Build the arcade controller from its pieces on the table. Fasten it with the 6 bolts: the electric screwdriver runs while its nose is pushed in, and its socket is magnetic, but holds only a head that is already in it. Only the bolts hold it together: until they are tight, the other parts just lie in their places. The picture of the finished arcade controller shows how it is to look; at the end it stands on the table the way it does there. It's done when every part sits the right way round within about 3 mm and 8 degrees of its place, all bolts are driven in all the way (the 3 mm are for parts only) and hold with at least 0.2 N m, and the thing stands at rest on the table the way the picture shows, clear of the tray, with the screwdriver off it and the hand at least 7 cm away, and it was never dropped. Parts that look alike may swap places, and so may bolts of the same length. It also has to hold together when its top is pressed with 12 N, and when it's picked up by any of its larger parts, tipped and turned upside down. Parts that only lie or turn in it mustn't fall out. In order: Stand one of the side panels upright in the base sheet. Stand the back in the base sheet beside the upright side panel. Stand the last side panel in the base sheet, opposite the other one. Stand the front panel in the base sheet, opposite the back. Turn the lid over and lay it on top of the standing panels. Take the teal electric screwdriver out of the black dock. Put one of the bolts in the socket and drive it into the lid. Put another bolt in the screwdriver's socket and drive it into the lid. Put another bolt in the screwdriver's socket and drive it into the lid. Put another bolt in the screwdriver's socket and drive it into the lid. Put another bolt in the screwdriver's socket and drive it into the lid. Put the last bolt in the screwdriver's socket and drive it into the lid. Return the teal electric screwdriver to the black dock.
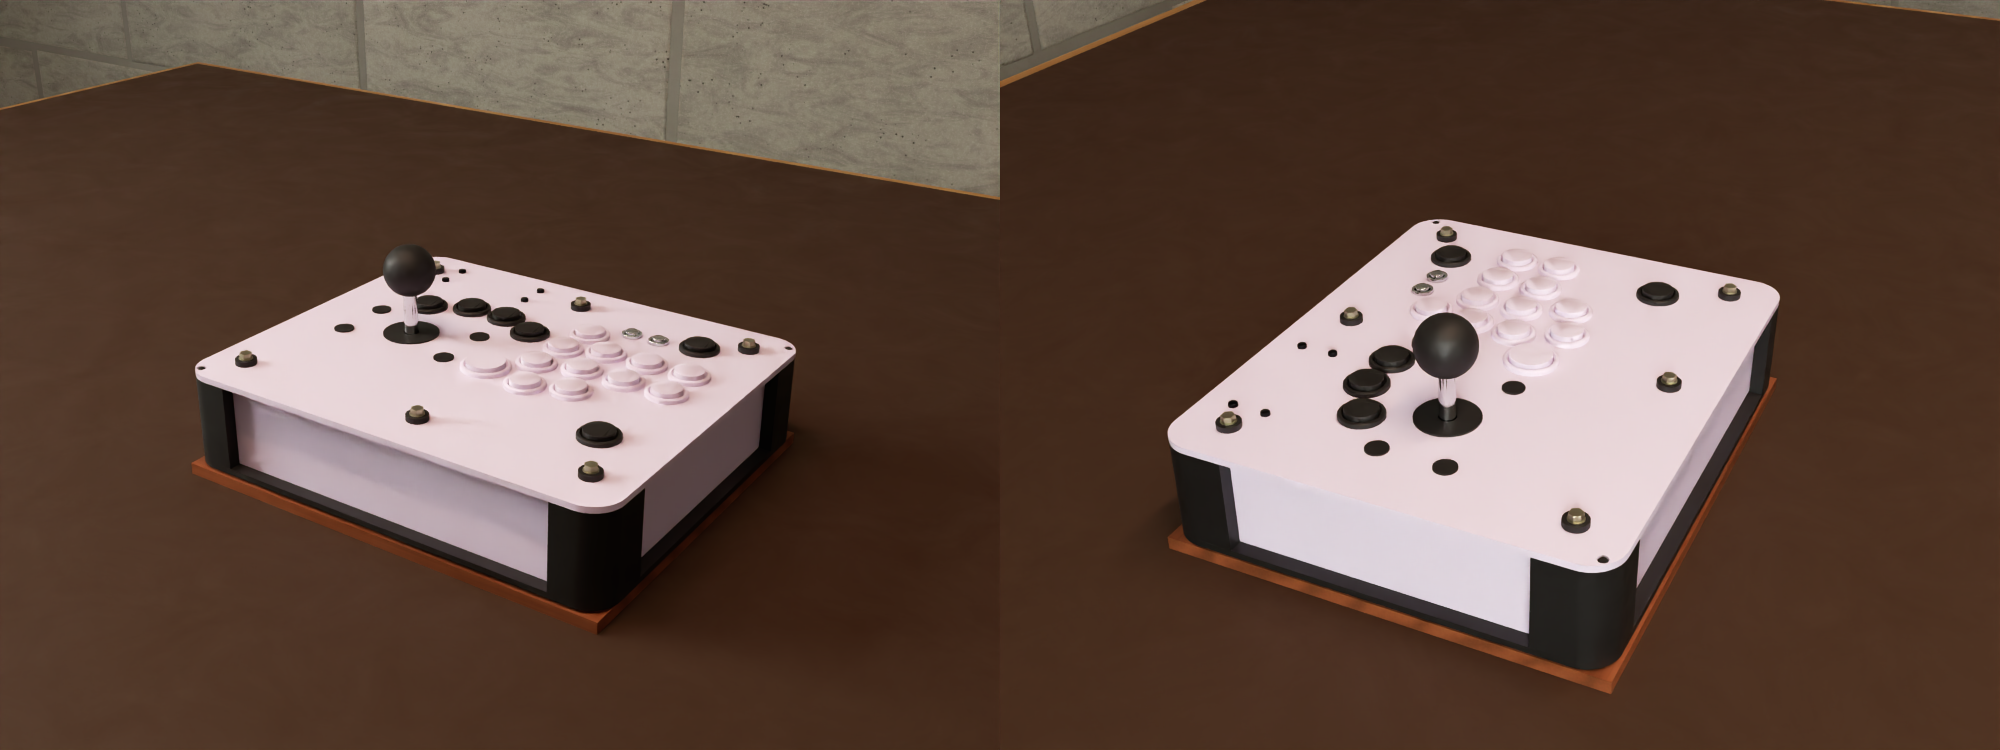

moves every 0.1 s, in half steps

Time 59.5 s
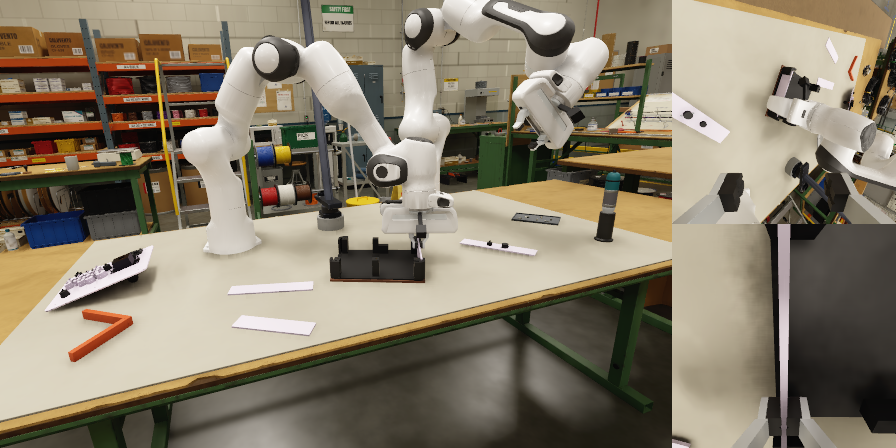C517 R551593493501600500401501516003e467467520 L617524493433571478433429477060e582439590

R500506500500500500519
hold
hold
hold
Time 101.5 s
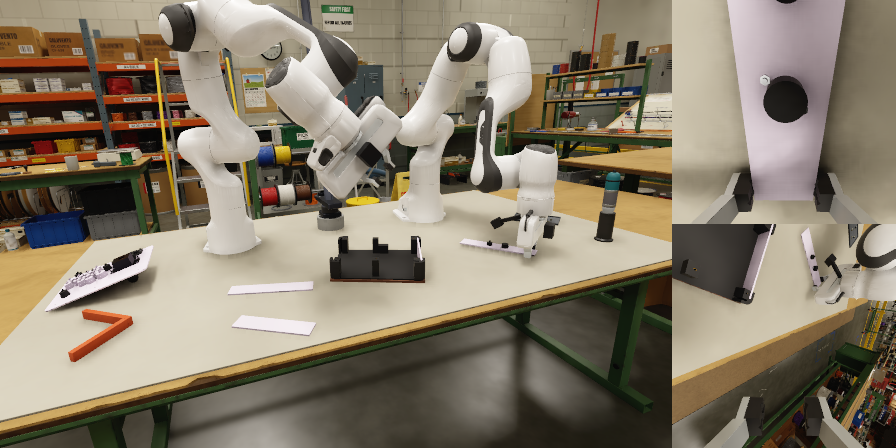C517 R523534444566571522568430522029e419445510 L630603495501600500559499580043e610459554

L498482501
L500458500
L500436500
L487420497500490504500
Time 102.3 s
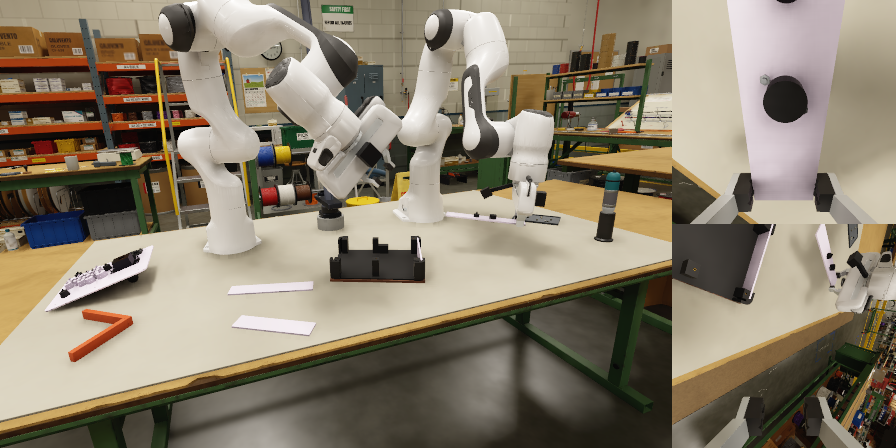C517 R523534444566571523568430522029e419445510 L618580494491600499531504595042e597446569

L420478488504448518500
L422480487504448518500
L425478488504448518500
L428478489505448520500
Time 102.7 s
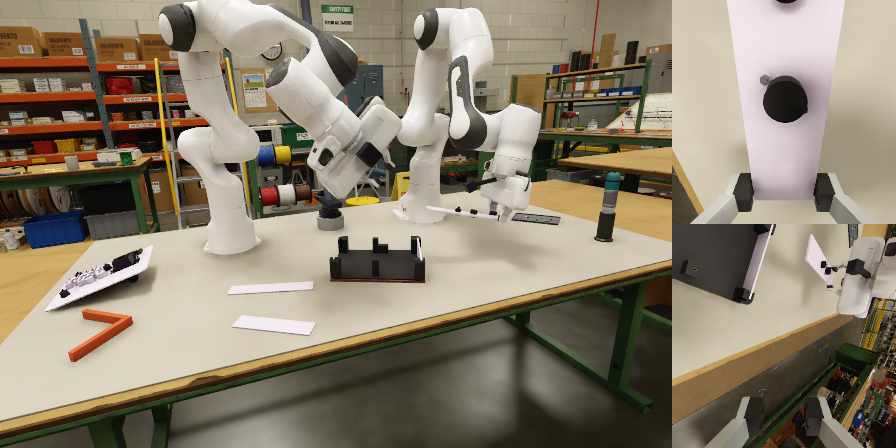C517 R523534444566571522568430522029e420445510 L602575492480598496490502599042e590444572

L428480489508450521500
L428480491510450520500
L426478490511450522500
L424478491511450522500
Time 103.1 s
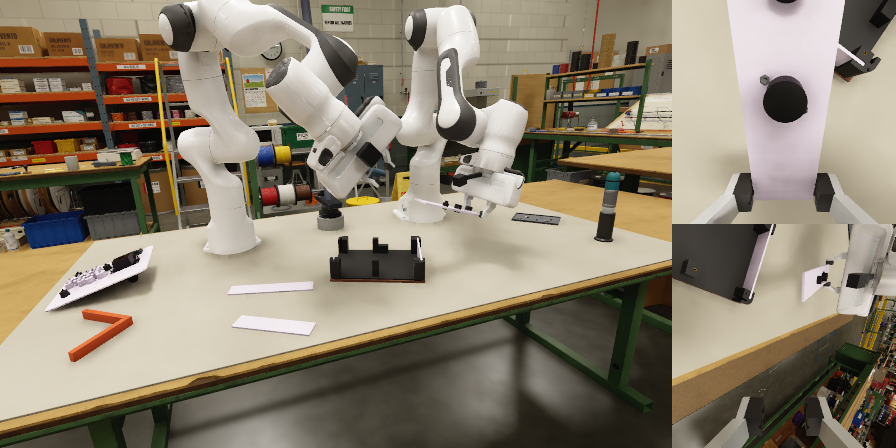C517 R523534444566571522568430522029e419445510 L586571490467594492453491588042e584442575

L422480492513452522500
L422480492515454522500
L424480491516454523500
L424478491518454522500
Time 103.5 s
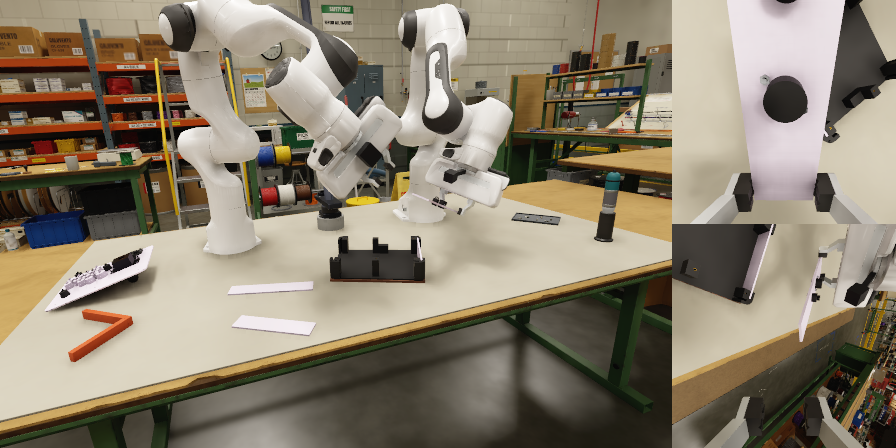C517 R523534444566571522568430522029e419445510 L570567488456589489428472563042e579441577

L424478491518454522500
L424478491520454523500
L425478492521456525500
L427478492521458525500
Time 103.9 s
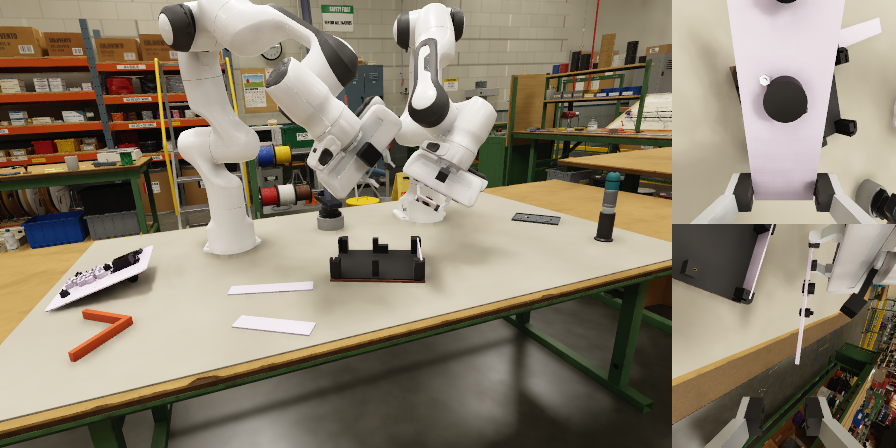C517 R523534444566571522568430522029e419445510 L553562487445583486418451530042e576441579

L428478491523458524500
L428478489524458526500
L428478489524458526500
L426474490523462524500
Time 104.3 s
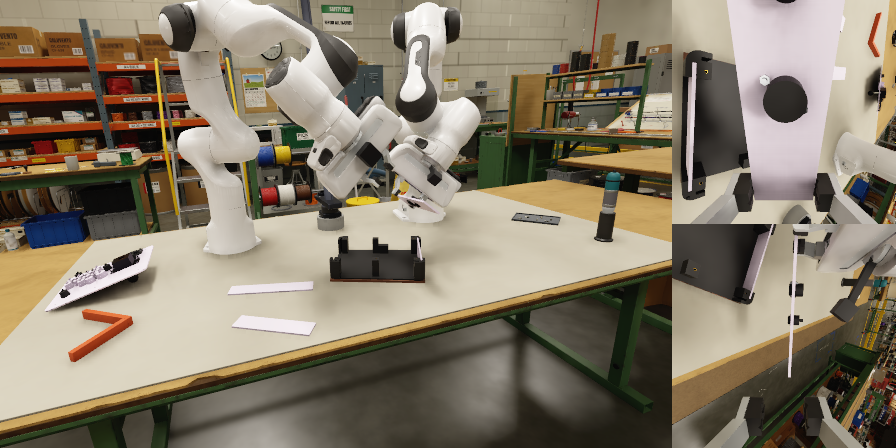C517 R523534444566571522568430522029e419445510 L537558484436575481425434493042e574441579

L423466489520468522500
L434460488512478514500
L452460488505490506500
L471468490
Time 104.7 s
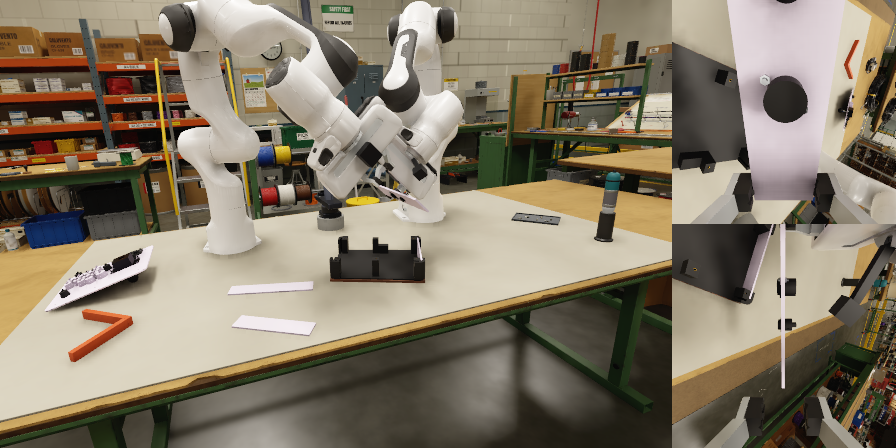C517 R523534444566571522568430522029e420445510 L525550482433571478433429477042e571441582

L480478492
L491488495
L497496499
L500500500
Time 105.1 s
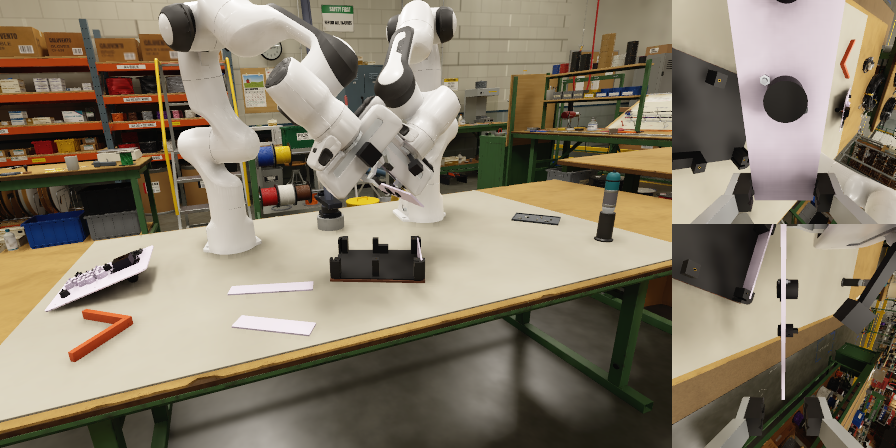C517 R523534444566571522568430522029e419445510 L523547481432570478433429477043e570441583

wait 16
R503502501500500500503
R508510503
R519520506500500500492
R529532510
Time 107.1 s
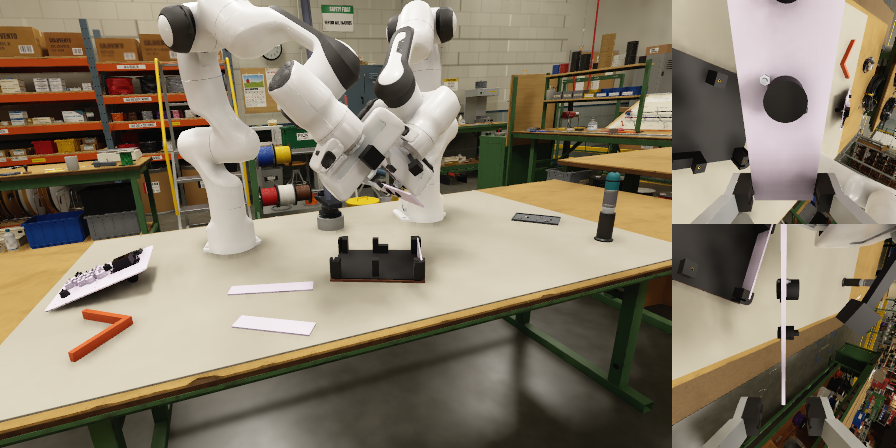C517 R524535444566571522568430522032e420446508 L523547481433571478433429477042e570441582

R535538512501502497486
R532536511
R526528512
R521518510
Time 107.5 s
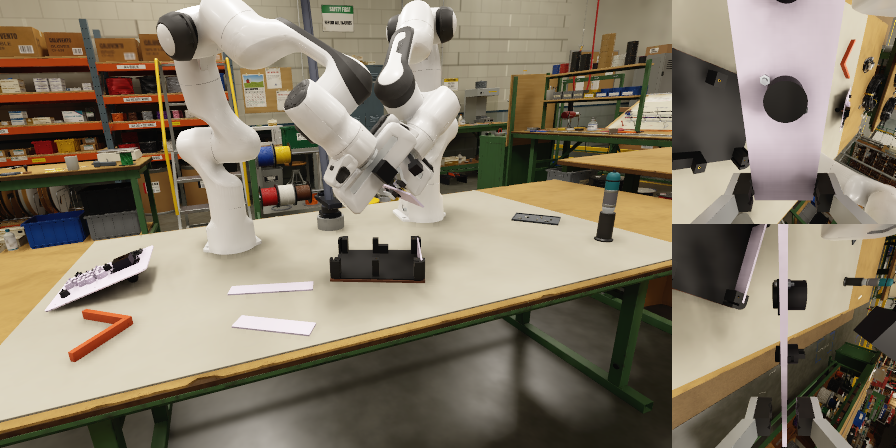C517 R531543446567571523568429521018e421450501 L523548481433571478433429477042e570441582

R512512505
hold
hold
hold
R500500500500500500482
